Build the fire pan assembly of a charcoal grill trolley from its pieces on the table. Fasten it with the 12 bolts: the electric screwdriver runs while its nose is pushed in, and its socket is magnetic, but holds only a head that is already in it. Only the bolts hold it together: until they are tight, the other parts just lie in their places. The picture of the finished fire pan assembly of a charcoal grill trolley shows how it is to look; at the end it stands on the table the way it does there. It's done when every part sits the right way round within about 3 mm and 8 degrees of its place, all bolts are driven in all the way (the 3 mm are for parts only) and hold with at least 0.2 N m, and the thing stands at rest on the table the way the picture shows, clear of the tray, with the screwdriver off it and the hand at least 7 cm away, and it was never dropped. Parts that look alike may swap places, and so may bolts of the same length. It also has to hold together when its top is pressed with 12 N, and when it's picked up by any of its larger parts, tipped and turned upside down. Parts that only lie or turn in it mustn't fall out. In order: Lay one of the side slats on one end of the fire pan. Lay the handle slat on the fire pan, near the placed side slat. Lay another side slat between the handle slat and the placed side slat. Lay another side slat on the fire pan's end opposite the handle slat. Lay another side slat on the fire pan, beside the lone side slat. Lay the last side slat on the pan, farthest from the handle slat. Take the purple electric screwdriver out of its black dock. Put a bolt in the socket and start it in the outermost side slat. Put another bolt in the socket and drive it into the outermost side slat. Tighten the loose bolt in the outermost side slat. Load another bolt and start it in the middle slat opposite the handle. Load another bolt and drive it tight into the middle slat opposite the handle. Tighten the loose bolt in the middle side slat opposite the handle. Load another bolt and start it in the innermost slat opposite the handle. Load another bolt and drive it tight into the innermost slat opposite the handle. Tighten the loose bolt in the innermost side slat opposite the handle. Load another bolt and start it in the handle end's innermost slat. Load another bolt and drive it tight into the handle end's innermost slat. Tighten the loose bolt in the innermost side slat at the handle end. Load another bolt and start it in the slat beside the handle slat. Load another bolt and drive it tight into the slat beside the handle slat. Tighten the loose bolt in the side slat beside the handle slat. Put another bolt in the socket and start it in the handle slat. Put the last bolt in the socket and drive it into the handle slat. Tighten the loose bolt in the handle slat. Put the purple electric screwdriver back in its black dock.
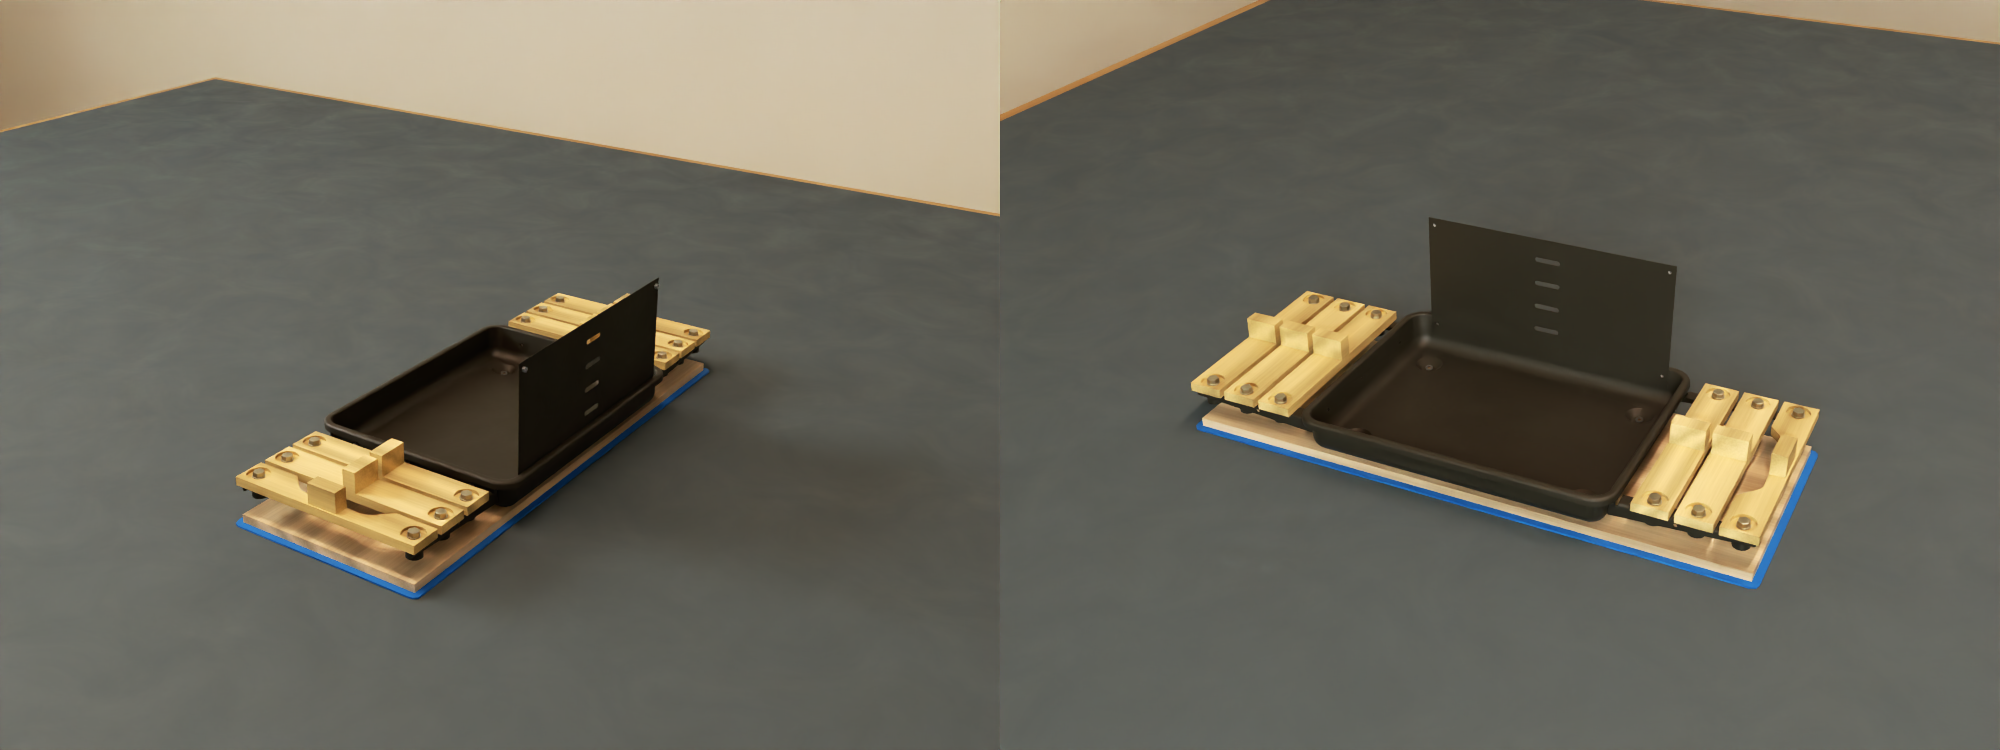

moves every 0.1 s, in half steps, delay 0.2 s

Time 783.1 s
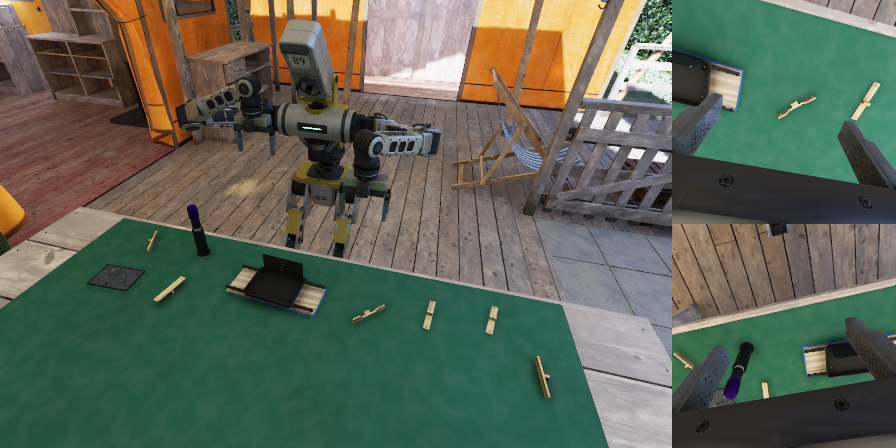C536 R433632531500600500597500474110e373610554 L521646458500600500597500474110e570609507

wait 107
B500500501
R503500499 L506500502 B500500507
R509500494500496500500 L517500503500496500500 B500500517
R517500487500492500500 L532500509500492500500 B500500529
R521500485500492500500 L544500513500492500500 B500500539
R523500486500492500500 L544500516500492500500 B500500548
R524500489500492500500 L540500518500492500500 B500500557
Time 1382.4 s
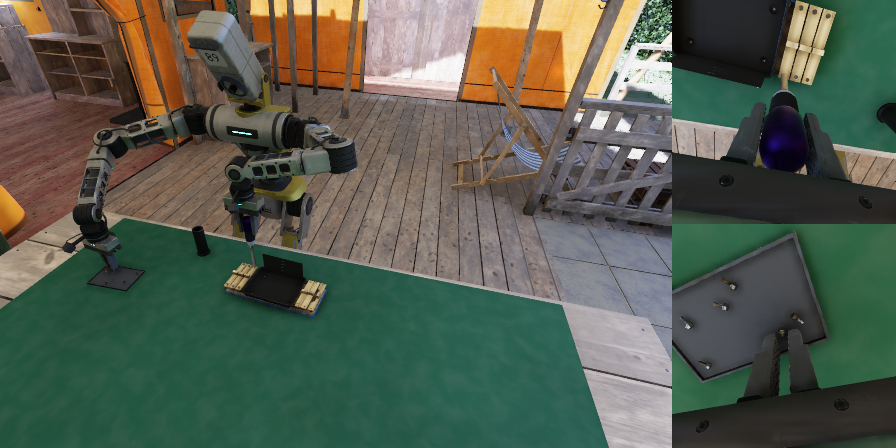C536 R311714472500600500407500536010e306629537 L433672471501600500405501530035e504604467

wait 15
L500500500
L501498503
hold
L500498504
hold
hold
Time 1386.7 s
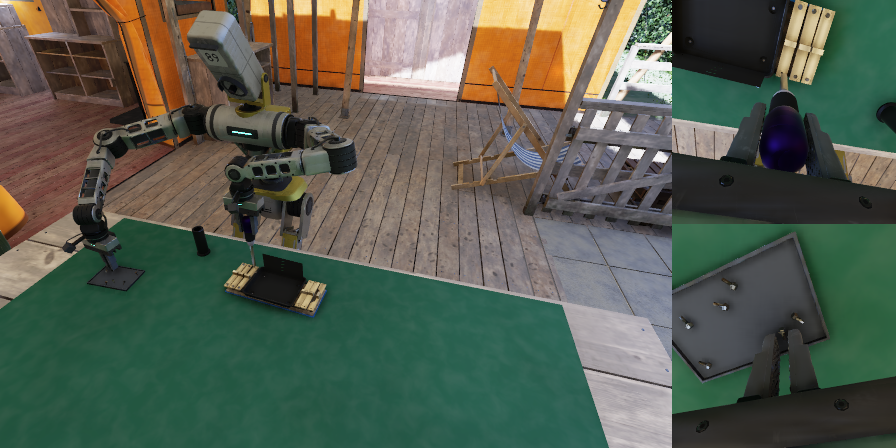C536 R311714472500600500407500536010e306629537 L433672471500600500405500530035e504604467

hold
L499498497
L499498494
hold
L498498499
hold
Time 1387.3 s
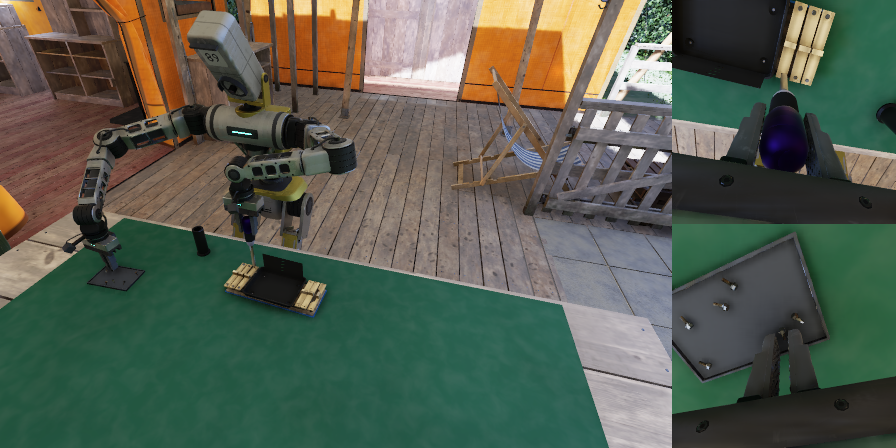C536 R311714472500600500407500536010e306629537 L433672471501600500405501530035e504604467

L499500502
L502502504
L502502504
hold
L502502501
hold
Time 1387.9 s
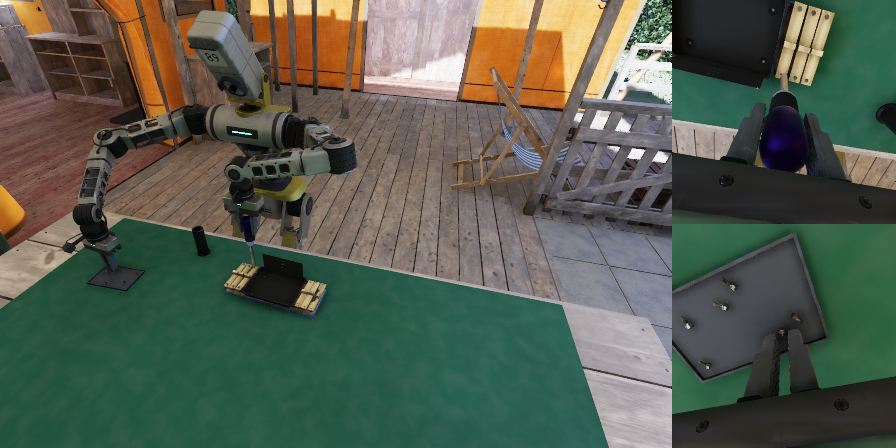C536 R311714472500600500407500536010e306629537 L433672471500600500405500530035e504604467

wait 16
L500500500
L501498498
L504498498
L507498497
L507498497
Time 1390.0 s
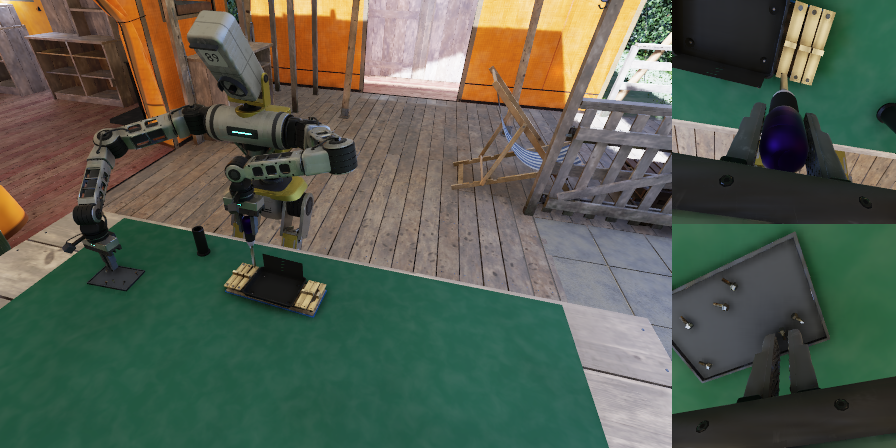C536 R311714472500600500407500536010e306629537 L433672471501600500405501531035e504604467

hold
L500500500
L497500501
L496502502
L493502503
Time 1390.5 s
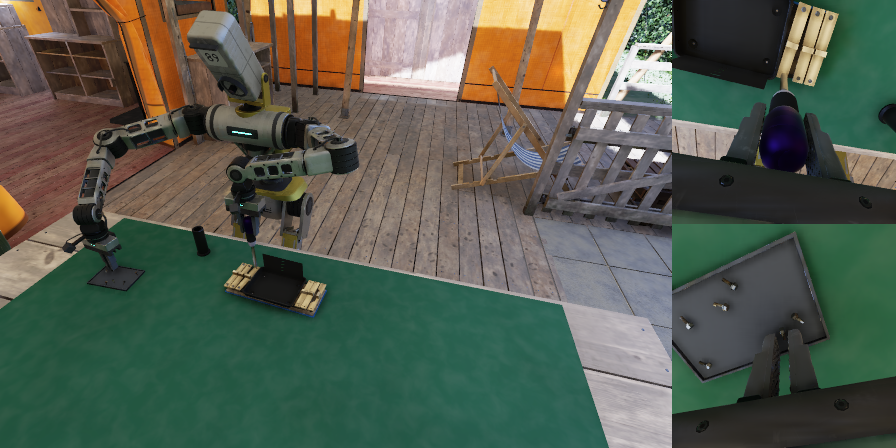C536 R311714472500600500407500536010e306629537 L434672470501600500405501530035e505604467

L495502504
L498504503
hold
hold
hold
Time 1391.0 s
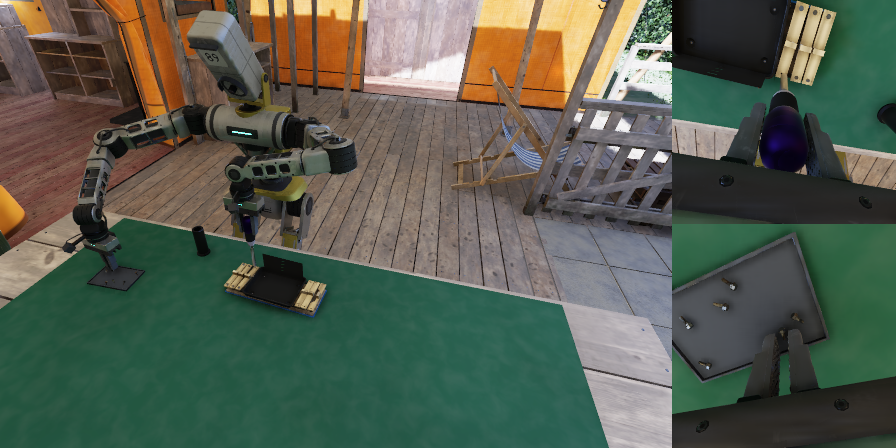C536 R311714472500600500407500536010e306629537 L433672471501600499405501530035e504604467

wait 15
L500502500
L500500500
L503498499
L505496496
L506492494
hold
L500498500
L500502500
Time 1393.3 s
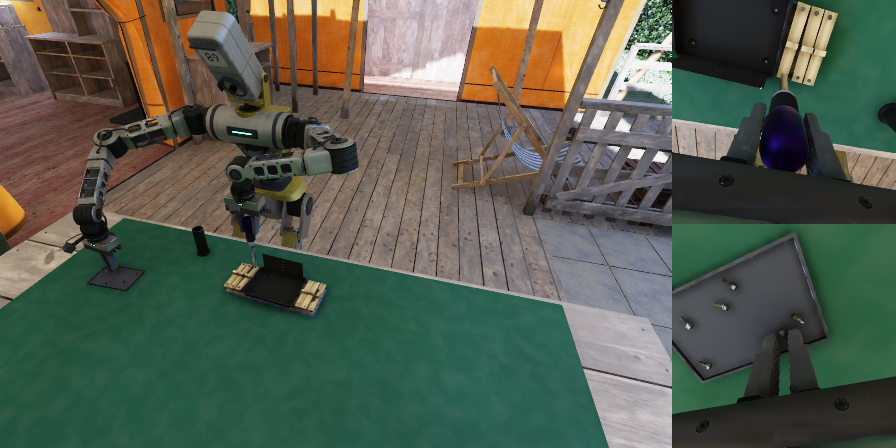C536 R311714472500600500407500536010e306629537 L434672470501600500405501531035e505604467

L500504500
L500504500
hold
L499502502
L496502502
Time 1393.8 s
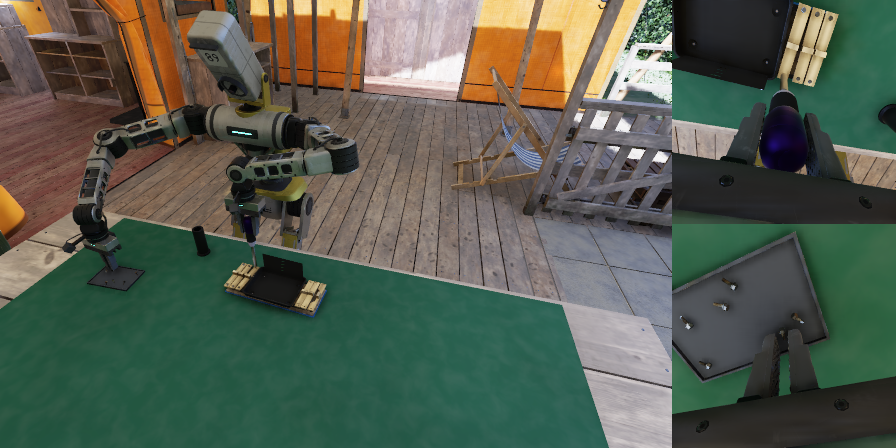C536 R311714472500600500407500536010e306629537 L434672470500600500405500531035e505605467

hold
L496502502
L496502502
L496502502
hold
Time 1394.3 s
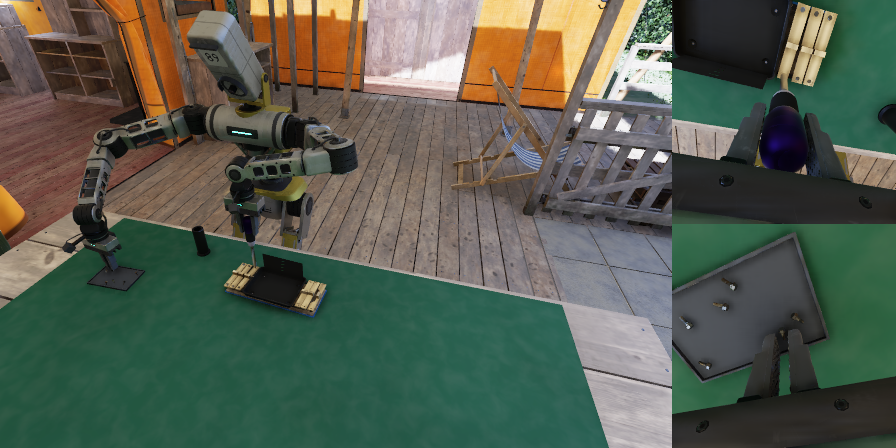C536 R311714472500600500407500536010e306629537 L434672471501600500405501530035e504604467

L499498502
hold
hold
hold
hold
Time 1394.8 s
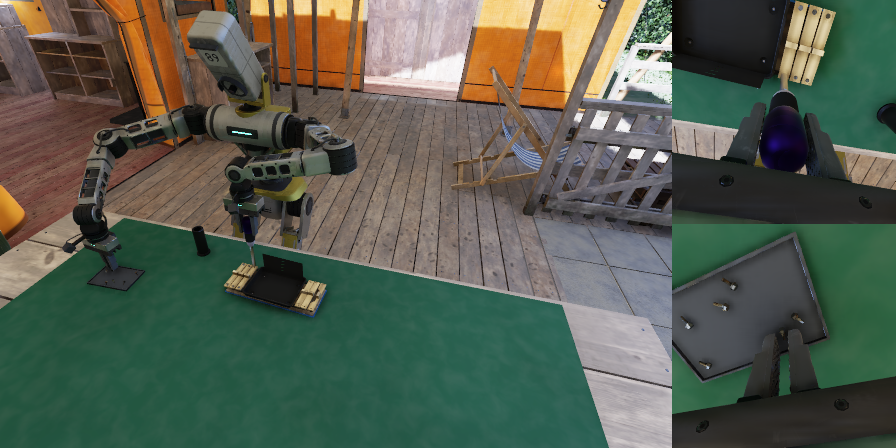C536 R311714472500600500407500536010e306629537 L433673471500600500405500530035e504605467

hold
hold
hold
hold
hold
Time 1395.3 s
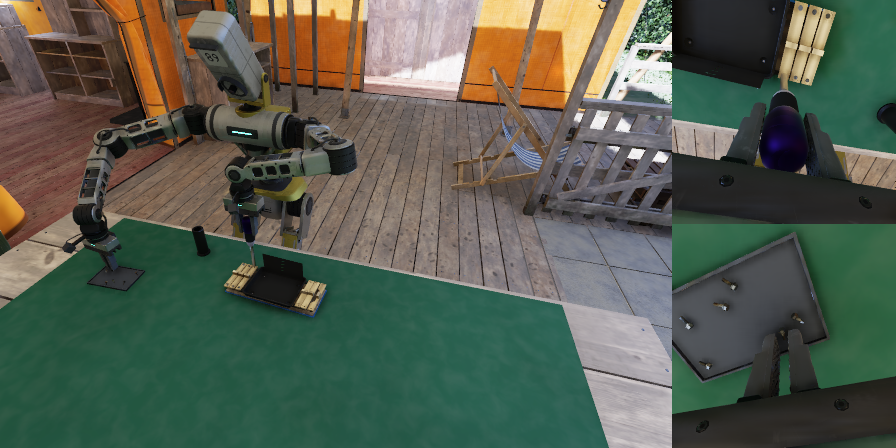C536 R311714472500600500407500536010e306629537 L433673471500600500405501530035e504605467

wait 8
L500502500
L500504500
L501504498
hold
L502500497
hold
hold
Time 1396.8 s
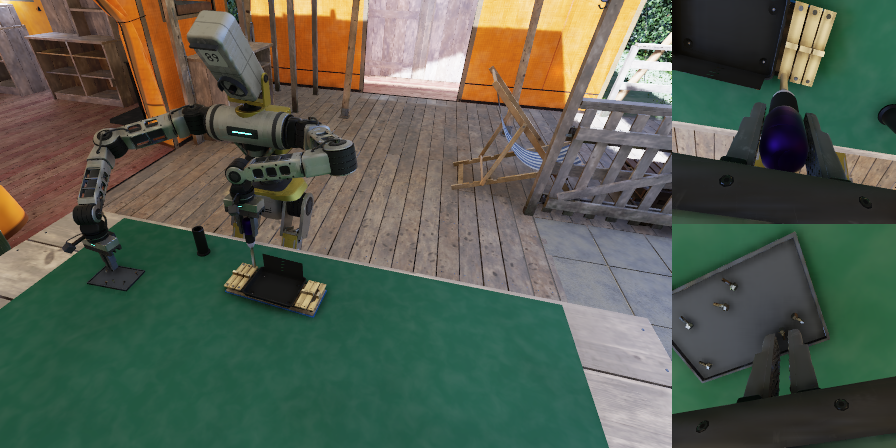C536 R311714472500600500407500536010e306629537 L433674471500600500405500531035e504605467

L500498500
hold
hold
hold
hold
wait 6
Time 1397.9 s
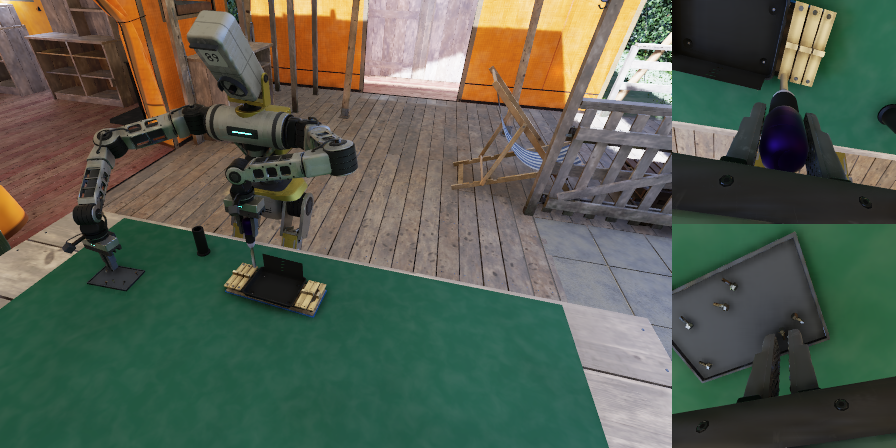C536 R311714472500600500407500536010e306629537 L433674471500600500405500530035e504605467

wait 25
R500504500 L500502500
R500508500 L500506500
R500510500 L500508500
R502510501 L500512500
R502506501 L500512500
L500510500
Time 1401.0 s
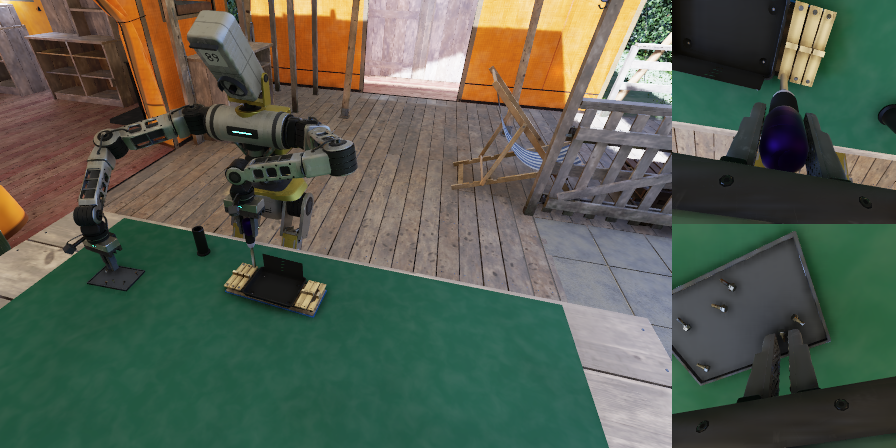C536 R311715472500600500407500536010e306629537 L433674471500600500405500531035e504606467

R500500500500500500497
hold
hold
hold
hold
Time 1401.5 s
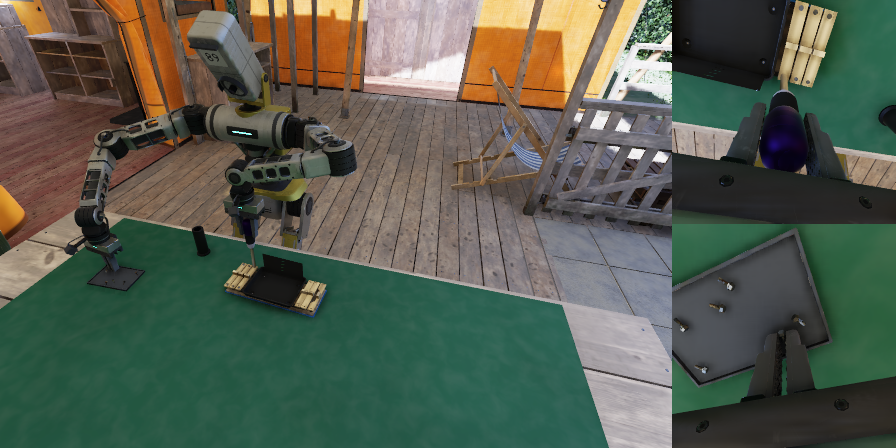C536 R311716472500600500407500536007e306630537 L433675471501600500405501530035e504606467

R500500496
R504500490
L500508500
R502502497500500500504
L500510500
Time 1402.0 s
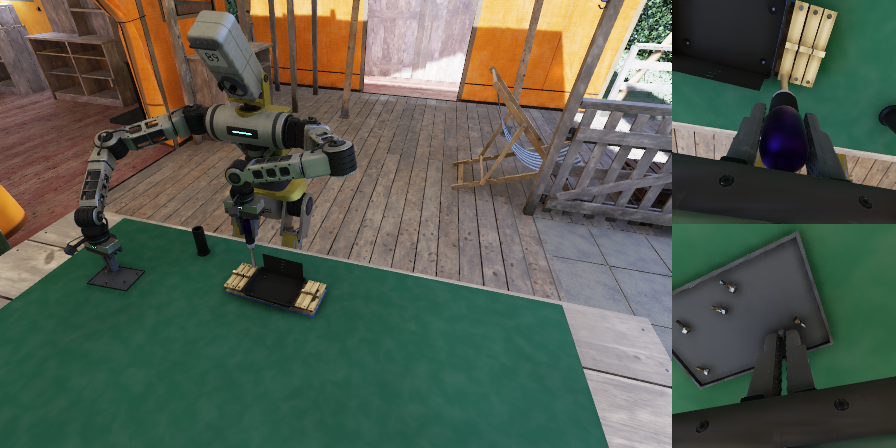C536 R311716472500600500407500536007e307630536 L433675471501600500405501530035e504606467

hold
hold
L502508501
hold
hold
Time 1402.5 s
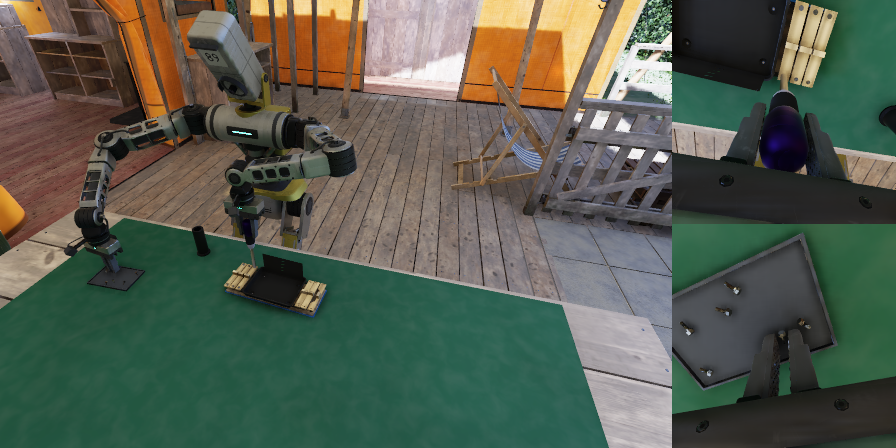C536 R312716471500600500407500536011e307630536 L433675471501600500405501530035e503606466

hold
hold
R501500503 L500510500
R503500507
R503500507
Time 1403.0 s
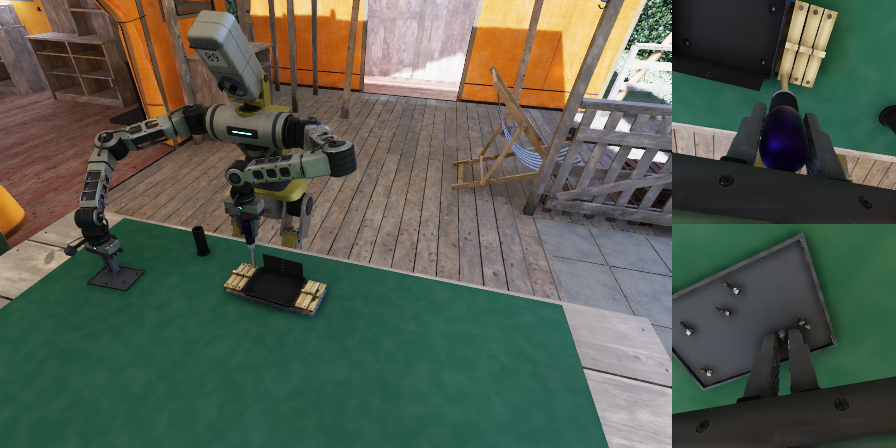C536 R312716471500600500407500536011e307630536 L433675471500600500405500530035e504606467

hold
hold
hold
hold
hold
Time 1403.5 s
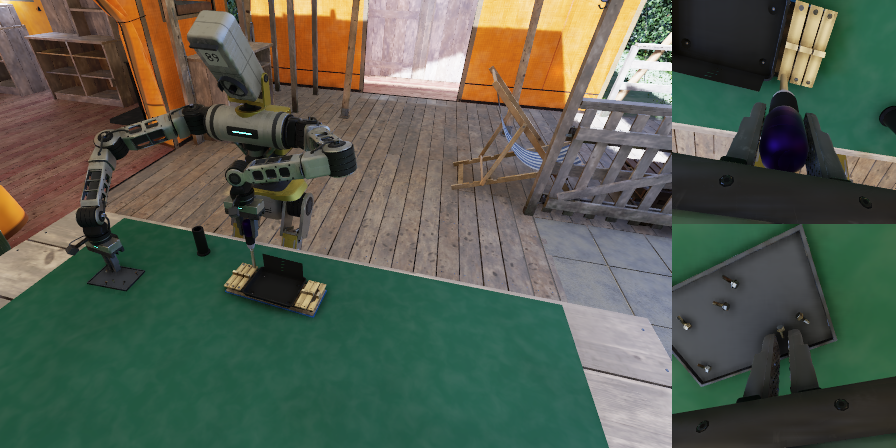C536 R312716472500600500407500536011e306630537 L433675471501600500405501530035e503606466

hold
hold
hold
L502510501
hold
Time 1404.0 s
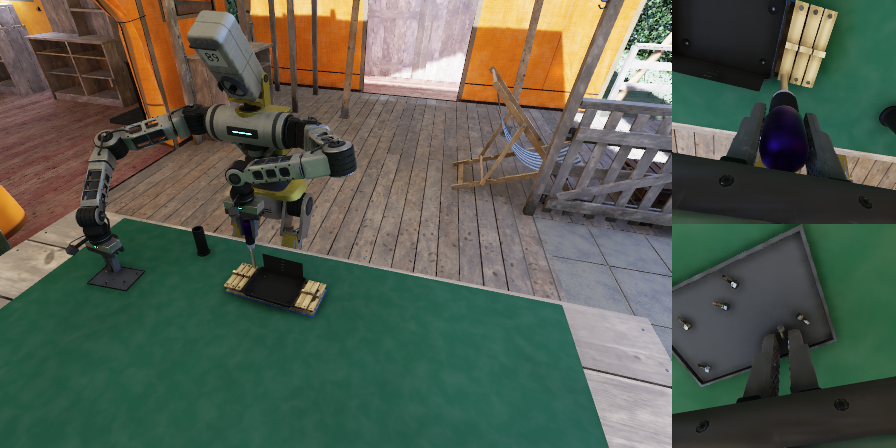C536 R312716472500600500407500536011e306630537 L433675471501600500405501530035e503606466

hold
hold
hold
hold
hold
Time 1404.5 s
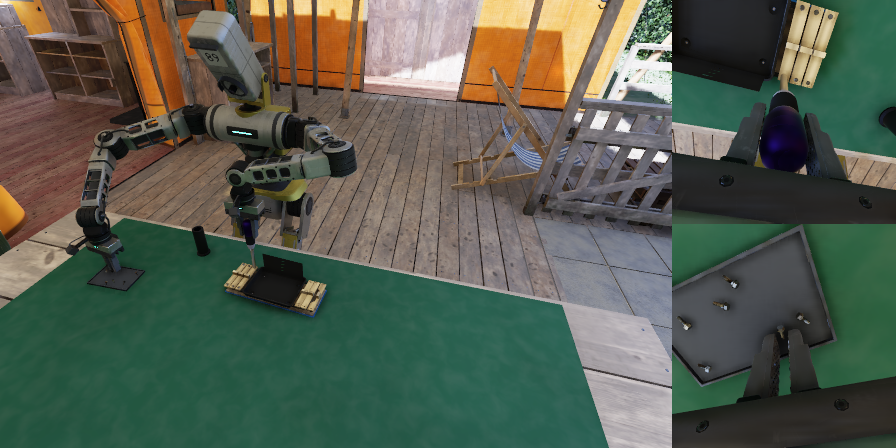C536 R312716472500600500407500536011e306630537 L433676471500600500404500530035e504606467

L500508500
hold
L500504500
L502498501e501492503
L502496501500496500500
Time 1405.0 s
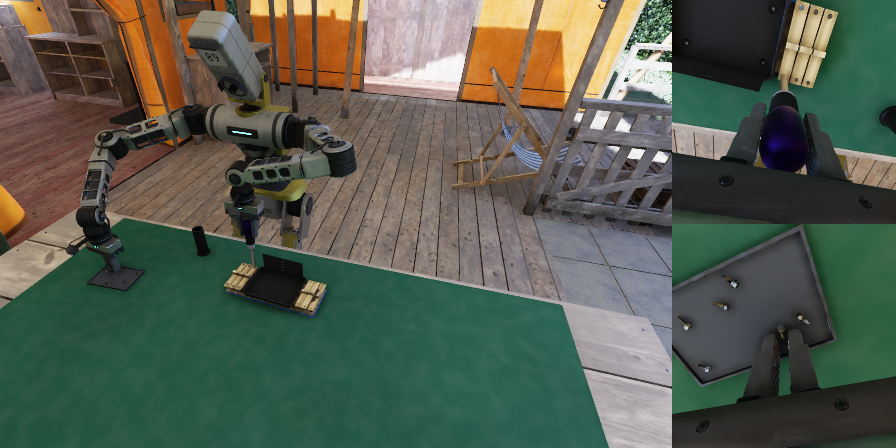C536 R312716472500600500407500536011e306630537 L433676471501600500405501530035e503606466

L502498501500490500500
R500500500 L502496501500492500500
L500492500
L500488500
L500486500
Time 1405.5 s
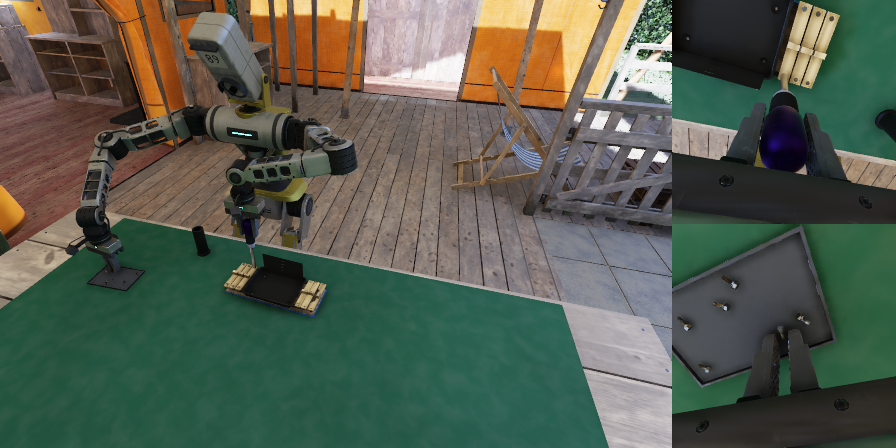C536 R312716472500600500407500536011e306630537 L434675471500600500403500526035e504605467

hold
hold
hold
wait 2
L499498502
hold
